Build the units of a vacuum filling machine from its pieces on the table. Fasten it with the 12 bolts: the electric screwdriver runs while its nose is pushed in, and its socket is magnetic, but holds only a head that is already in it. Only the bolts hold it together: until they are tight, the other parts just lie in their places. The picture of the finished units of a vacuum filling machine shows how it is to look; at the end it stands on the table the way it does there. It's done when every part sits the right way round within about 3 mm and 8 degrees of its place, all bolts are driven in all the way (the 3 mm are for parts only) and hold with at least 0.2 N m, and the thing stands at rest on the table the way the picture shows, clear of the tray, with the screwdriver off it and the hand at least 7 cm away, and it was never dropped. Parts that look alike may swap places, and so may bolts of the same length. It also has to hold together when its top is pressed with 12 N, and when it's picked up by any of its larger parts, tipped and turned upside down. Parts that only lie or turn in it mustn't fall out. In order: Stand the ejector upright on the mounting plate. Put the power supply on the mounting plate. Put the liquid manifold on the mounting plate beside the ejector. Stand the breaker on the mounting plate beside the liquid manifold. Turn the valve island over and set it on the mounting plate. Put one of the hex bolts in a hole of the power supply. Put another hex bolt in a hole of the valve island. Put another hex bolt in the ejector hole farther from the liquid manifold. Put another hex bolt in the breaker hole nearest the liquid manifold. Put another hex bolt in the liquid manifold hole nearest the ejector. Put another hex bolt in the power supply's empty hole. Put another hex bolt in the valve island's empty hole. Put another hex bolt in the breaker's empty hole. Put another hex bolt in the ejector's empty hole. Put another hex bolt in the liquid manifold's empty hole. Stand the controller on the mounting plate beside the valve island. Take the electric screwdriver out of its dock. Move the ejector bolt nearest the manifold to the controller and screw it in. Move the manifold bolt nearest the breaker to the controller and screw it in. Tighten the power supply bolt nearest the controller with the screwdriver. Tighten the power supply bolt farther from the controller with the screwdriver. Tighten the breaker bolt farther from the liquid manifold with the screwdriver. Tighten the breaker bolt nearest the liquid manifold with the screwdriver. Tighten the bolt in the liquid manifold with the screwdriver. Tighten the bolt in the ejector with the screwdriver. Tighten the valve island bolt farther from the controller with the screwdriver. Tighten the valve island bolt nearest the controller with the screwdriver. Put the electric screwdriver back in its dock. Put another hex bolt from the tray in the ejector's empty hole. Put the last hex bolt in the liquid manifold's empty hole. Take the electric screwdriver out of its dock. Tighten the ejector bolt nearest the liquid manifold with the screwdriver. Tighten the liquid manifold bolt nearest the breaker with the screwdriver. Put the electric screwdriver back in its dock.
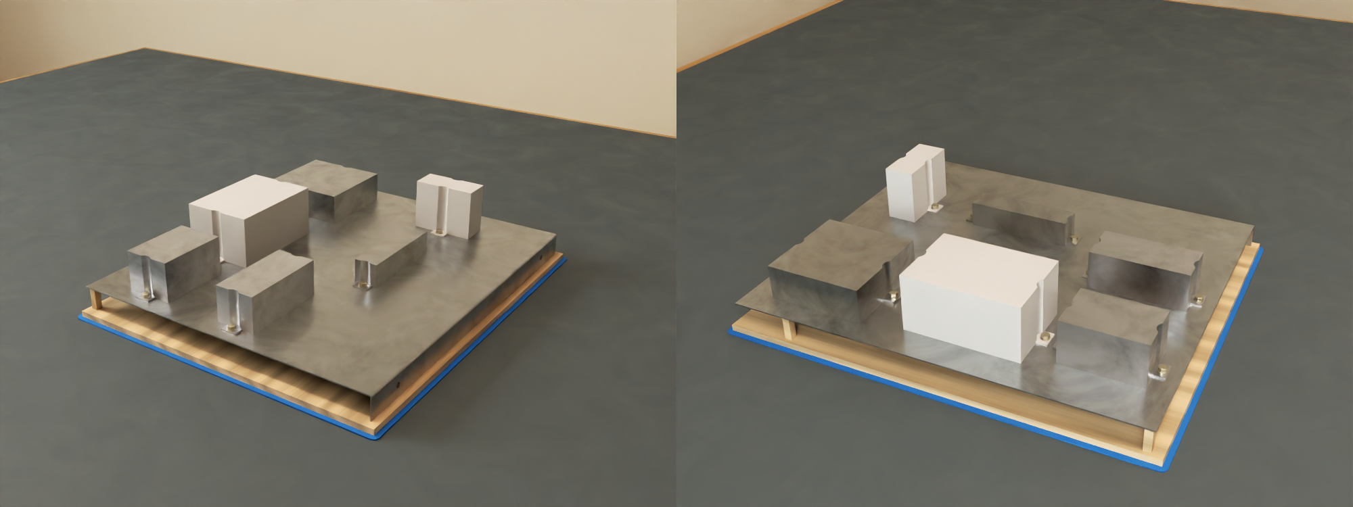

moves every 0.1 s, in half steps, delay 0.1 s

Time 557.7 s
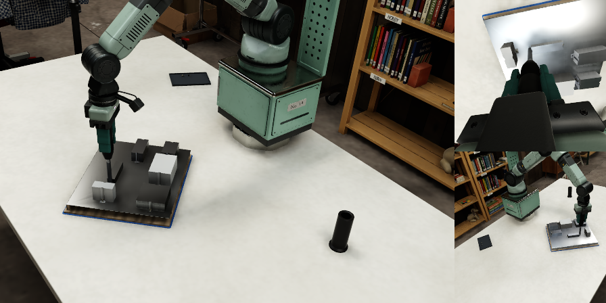C534 R436692529501600500504500600033e488582566

R502500498500462500500
R502500500498464500500
R504500501498464500500
R504502503500462500500
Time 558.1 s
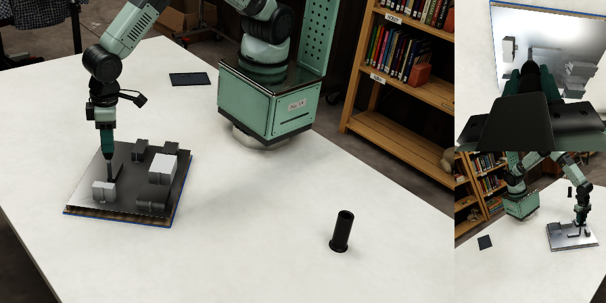C534 R437692529500600500476500597033e487582568

R502502502500464498500
R499502504500464498500
R499502504500464498500
R497502504500464498500
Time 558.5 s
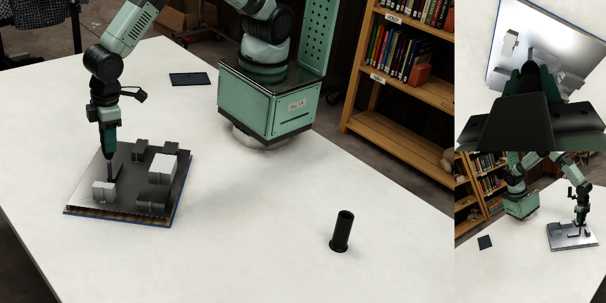C534 R436692529500600500450500587033e485581570

R498502502500464500500
R498502500502462500500
R498502498502468500500
hold
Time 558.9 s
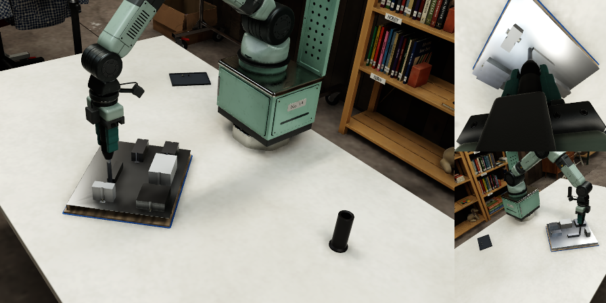C534 R436692529501600500429500570033e482582572

R502500500500496500500
hold
hold
R500502500
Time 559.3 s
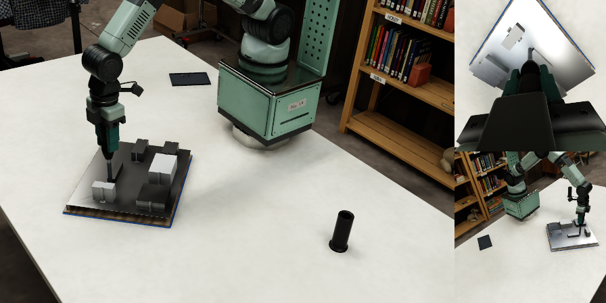C534 R436692529500600500427500569033e483582572

hold
hold
hold
hold
hold
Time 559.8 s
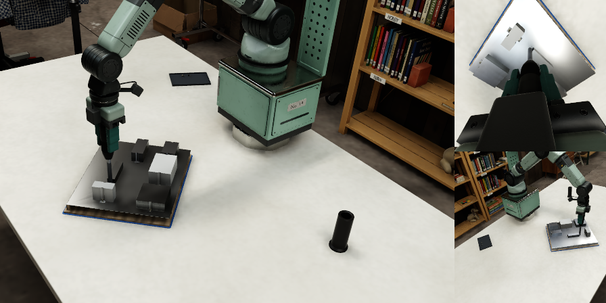C534 R436692529500600500428500569033e482582572

hold
hold
hold
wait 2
R500498500
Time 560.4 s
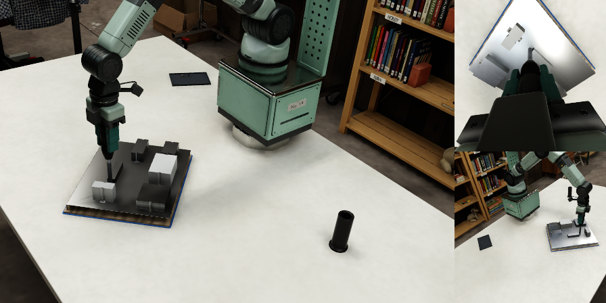C534 R436692529500600500428500569033e482582572

R500486498
R500470498
R501452494
R505446493500508500500
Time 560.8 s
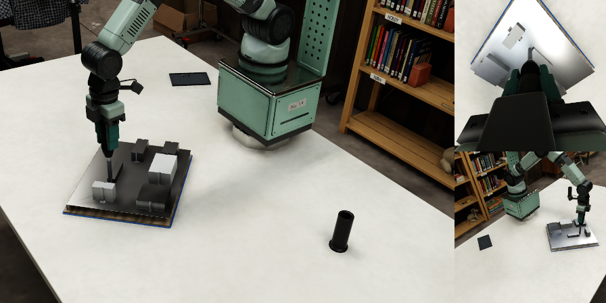C534 R437688529501600500428500569033e484579573

R527454495500528500500
R549470500500548500500
R560480502500560500500
R564484503500564500500
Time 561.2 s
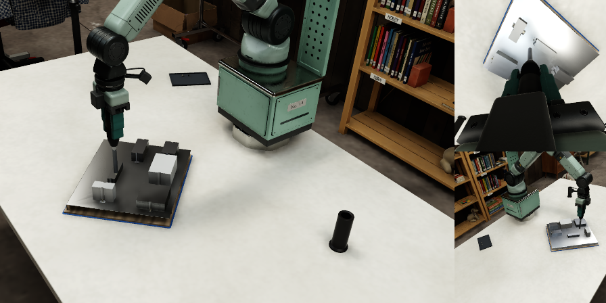C534 R444680528500600500447500585033e493572573

R568484504500568500500
R568484506500568498500
R566486505500566498500
R564490505500564500500
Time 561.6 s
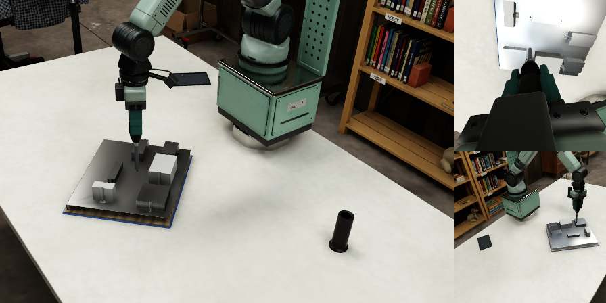C534 R458677529501600499495501600033e505565572

R552504505502552500500
R536520502502538498500
R520536501500520498500
R506544501
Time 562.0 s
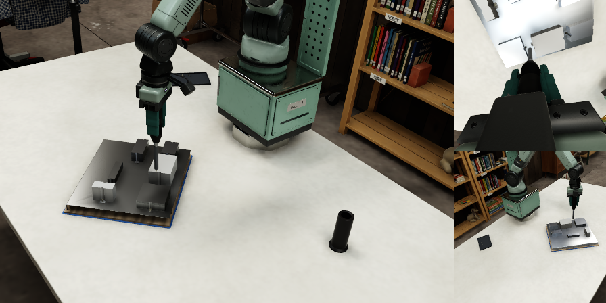C534 R468680530500600500530500595033e510565570

R500542500
R498532500
R500516500
hold
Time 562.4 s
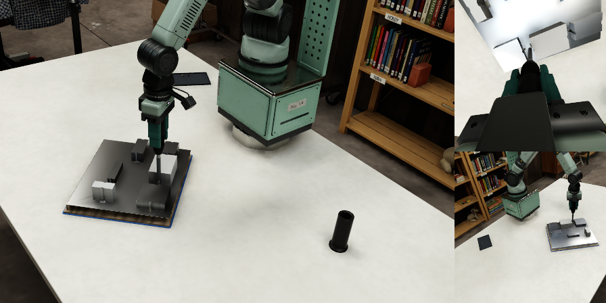C534 R468688530501600500531500595033e508568567

hold
hold
hold
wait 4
R500500500
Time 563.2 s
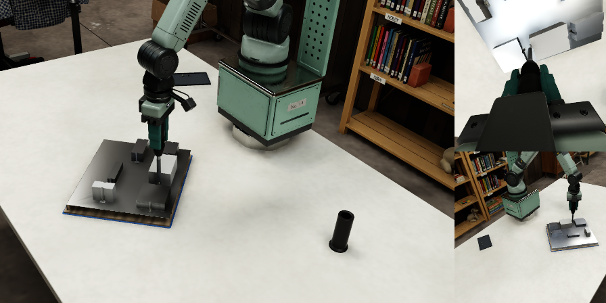C534 R469688530501600500530500595033e508568567

R501504504
R501508506
R501508506500500502500
R501508504
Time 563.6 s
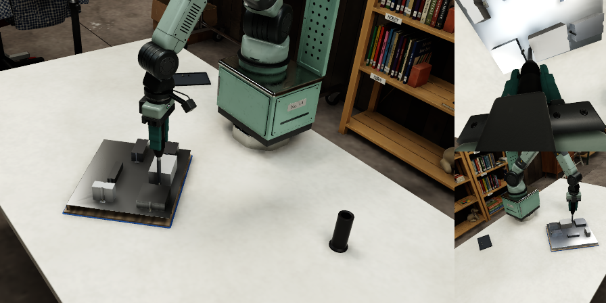C534 R469690531500600499530500595033e507568567

R502506502
hold
R500500500
hold
hold
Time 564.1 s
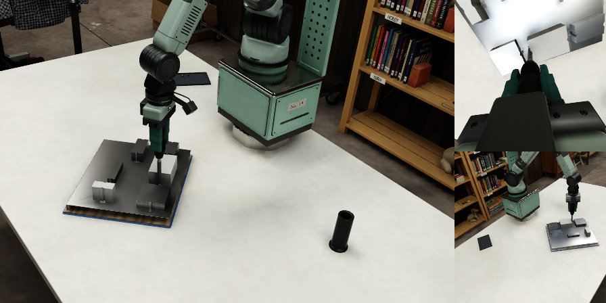C534 R469691531500600499530501595033e507569566

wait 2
R500500500
hold
R500502500
R500502500
R500502500
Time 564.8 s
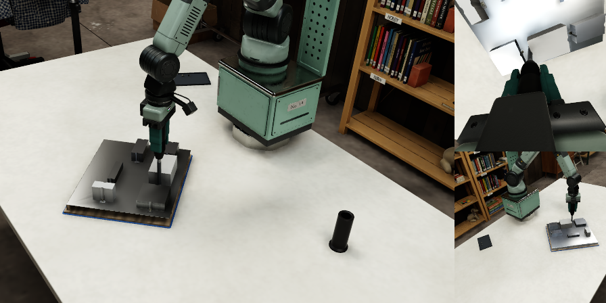C534 R469691531500600500530501595033e507569566

R500502500
R500502500
R500502500
R500502500
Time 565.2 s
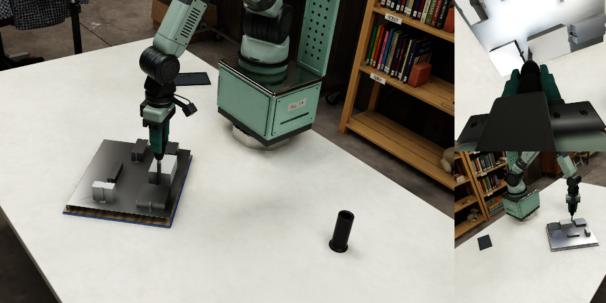C534 R469692531500600499530501595033e507569566

R500502500
hold
R500502500
hold
hold
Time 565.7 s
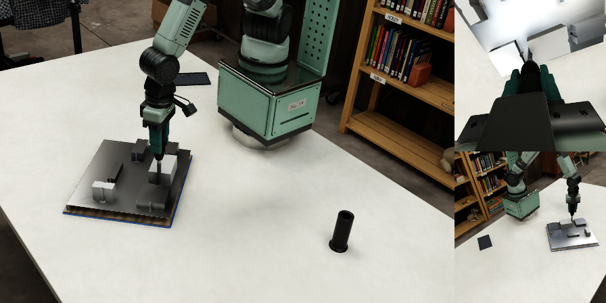C534 R469692531500600500530500595033e506570565

hold
hold
hold
hold
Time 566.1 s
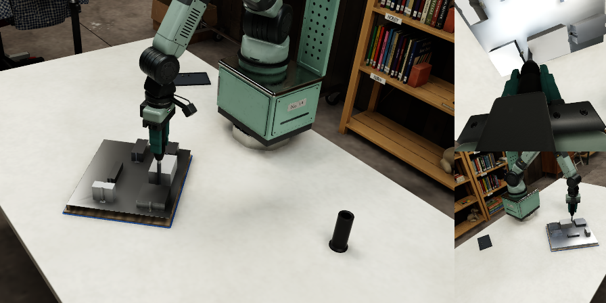C534 R469692531500600500530500595033e506570565

hold
hold
hold
R500504500
R500506500
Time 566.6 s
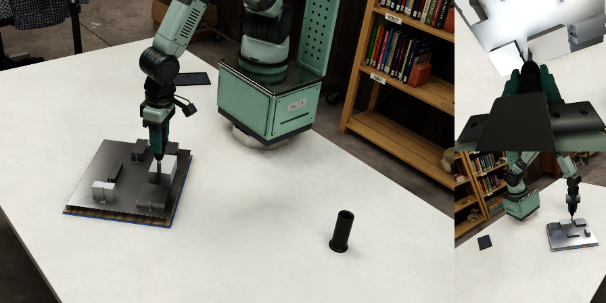C534 R469692531500600500530500595033e506570565

R500506500
R500506500
R500508500
hold
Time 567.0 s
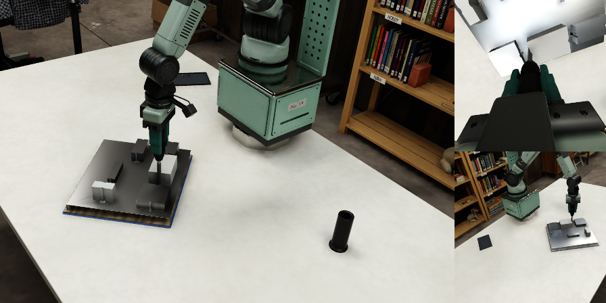C534 R469693531500600500530500595033e506570565

hold
hold
R500508500
hold
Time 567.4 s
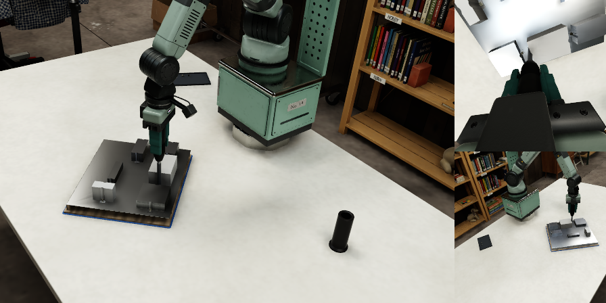C534 R469693531500600500530500595033e506570565

hold
hold
R500508500
hold
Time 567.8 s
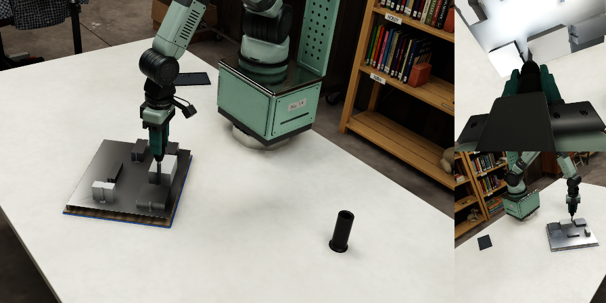C534 R469693531500600500530500595033e506570565

hold
hold
R502508500
hold
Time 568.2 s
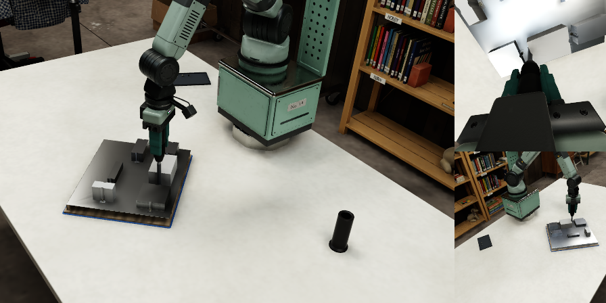C534 R469694531500600500530500595033e506570565

hold
hold
R500508500
hold
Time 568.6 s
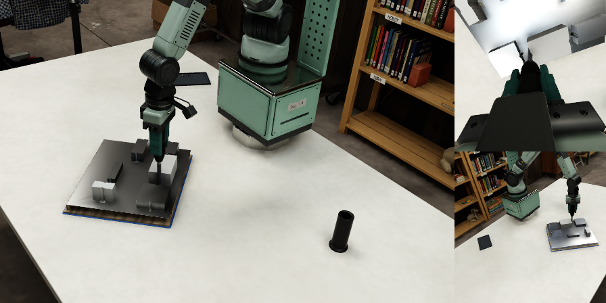C534 R469694531500600500530500595033e506570565

hold
hold
hold
R500508500
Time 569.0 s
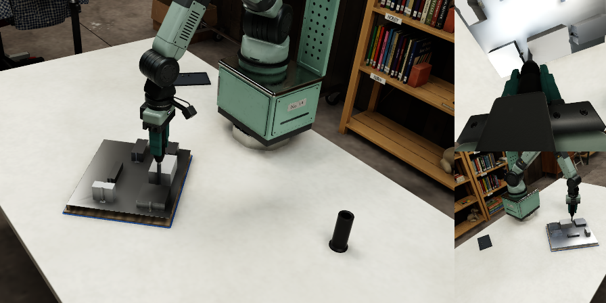C534 R469694531500600500530500595033e506570565

hold
hold
hold
hold
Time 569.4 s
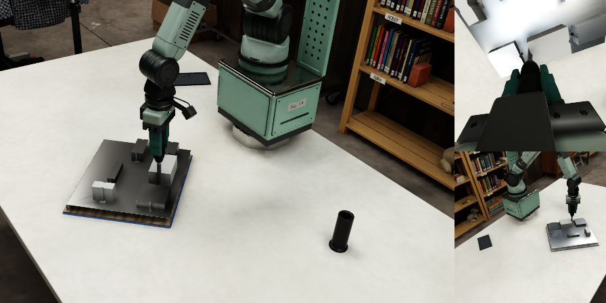C534 R469694531500600500530500595033e506571565

hold
R500508500
hold
hold
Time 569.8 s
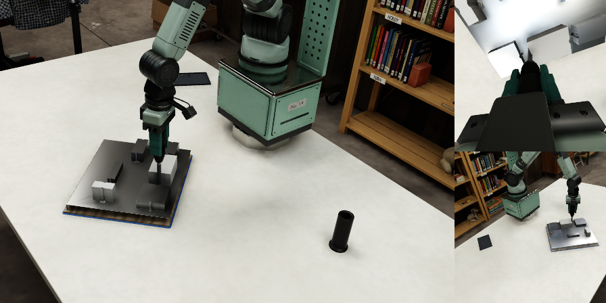C534 R469694531500600500530500595033e506571565

hold
hold
hold
hold
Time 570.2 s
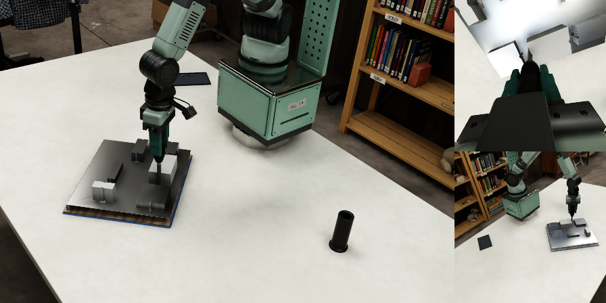C534 R469694531500600500530500595033e506571565

hold
hold
Re504506490
hold
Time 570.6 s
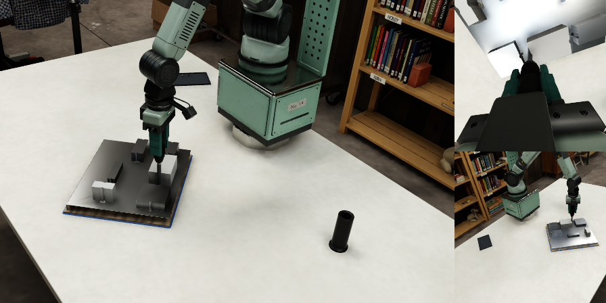C534 R469694531500600500530500595033e506571564

hold
hold
hold
hold
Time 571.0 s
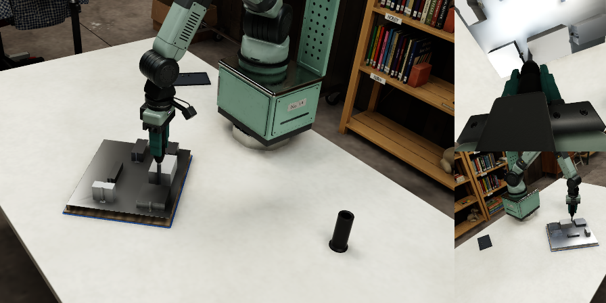C534 R469694531500600500530500595033e507571564

hold
hold
hold
hold
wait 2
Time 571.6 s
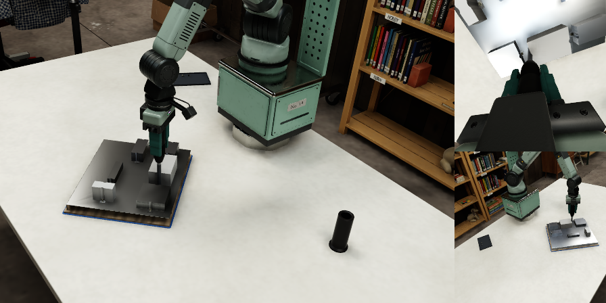C534 R469694531500600500530500595033e507571564

hold
hold
hold
hold
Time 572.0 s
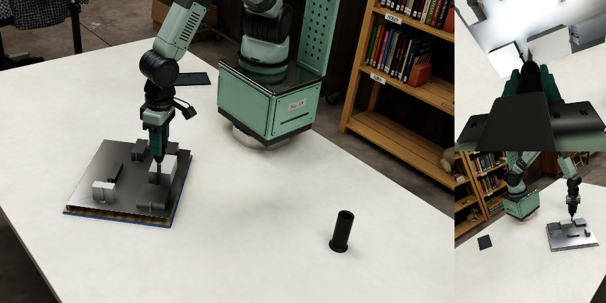C534 R469694531500600500530500595033e507571564

hold
hold
hold
hold
hold
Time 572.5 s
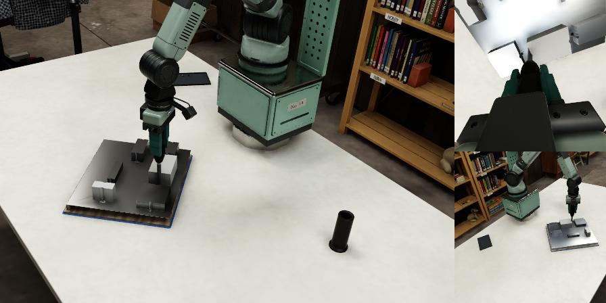C534 R469694531500600500530500595033e507571564

hold
hold
hold
hold
hold
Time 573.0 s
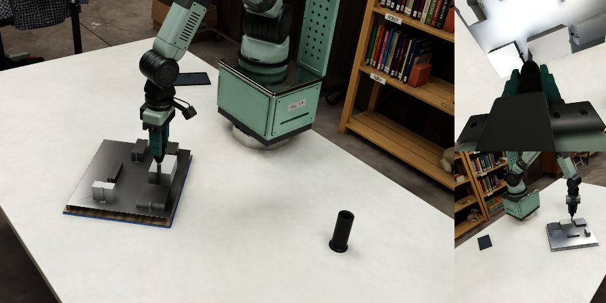C534 R469694531500600500530500595033e507571564

hold
hold
hold
hold
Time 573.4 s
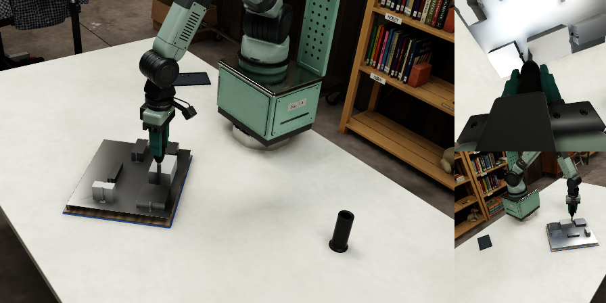C534 R469694531500600500530500595033e507571564

hold
hold
hold
hold
hold
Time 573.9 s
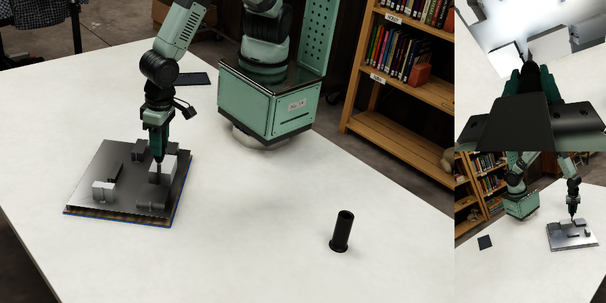C534 R469694531500600500530500595033e507571564

hold
hold
hold
hold
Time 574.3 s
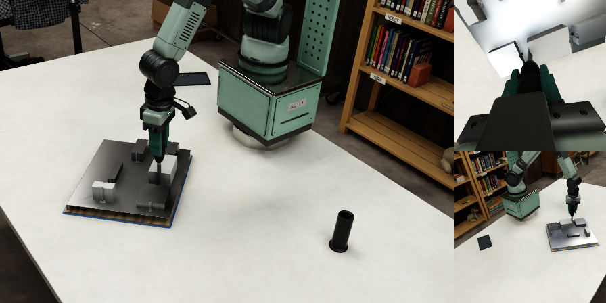C534 R469694531500600500530500595033e507571564

hold
hold
hold
hold
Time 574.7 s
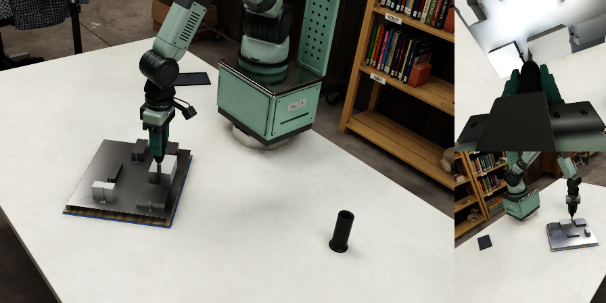C534 R469694531500600500530500595033e507571564

R502500500
R502488498498500500500
R501468496
R501446492
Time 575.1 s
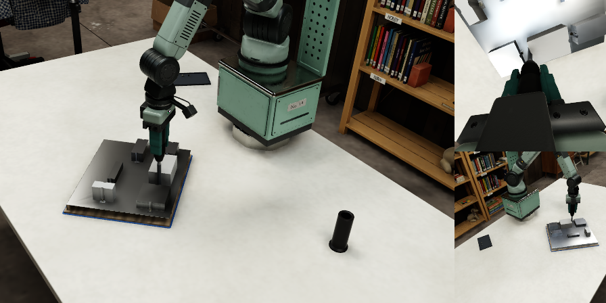C534 R469693531500600500530500595033e508569565

R500436490
R496450485
R496480485
R498518487
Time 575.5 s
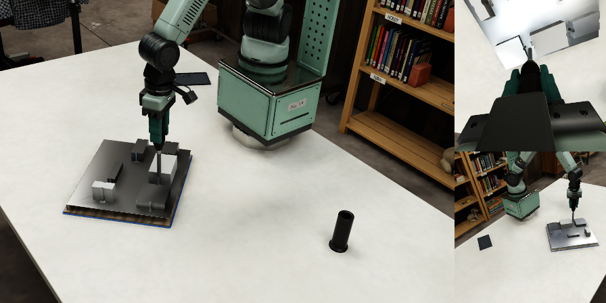C534 R469681528500600499531501595033e511565568

R499540494
R498538498
R500526500500502500500
R500512500
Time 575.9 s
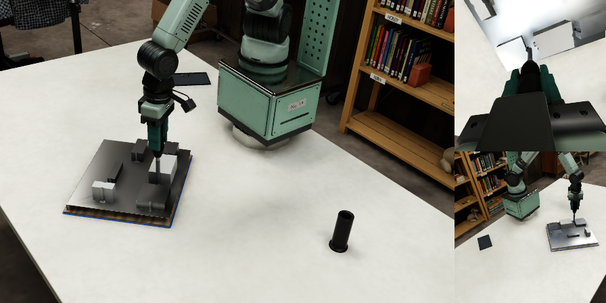C534 R468689527500600499530501595033e509570564

hold
hold
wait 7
R500500498
R499502492500498500500
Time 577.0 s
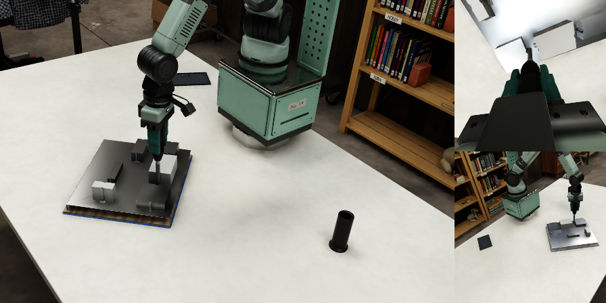C534 R468690527500600499531501595033e508570564

R498504489
R499504494500498500500
R500504498
hold
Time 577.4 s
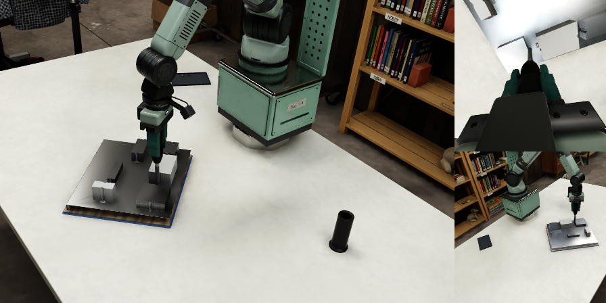C534 R468691526500600500530500595033e508571563

hold
hold
hold
hold
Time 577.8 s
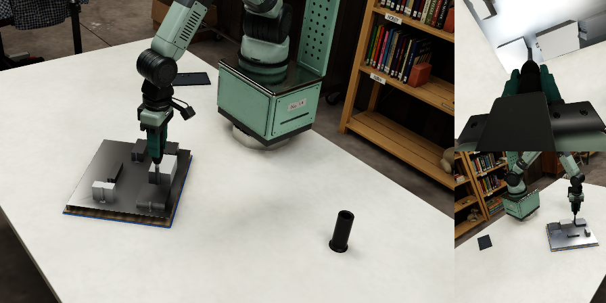C534 R468691526500600500530500595033e508571562

R500500500
hold
R502502500498486500500
R502502498500470500500
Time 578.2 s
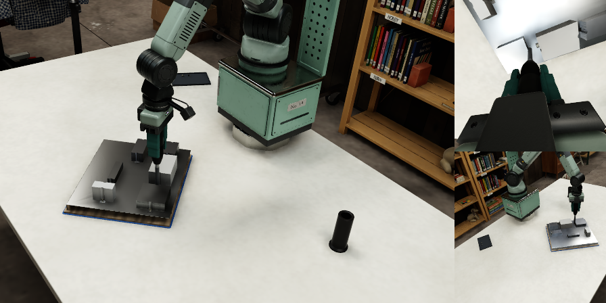C534 R468691526500600499529501596033e507571563

R502502500500464500500
R502502502498464500500
R500502502498464498500
R498502502500462498500
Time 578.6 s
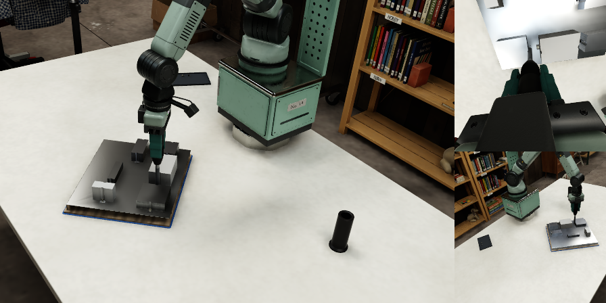C534 R468692526500600499502501600033e505571565

R498502502500462500500
R498502500500464500500
R496502497500464500500
R496500497500464502500
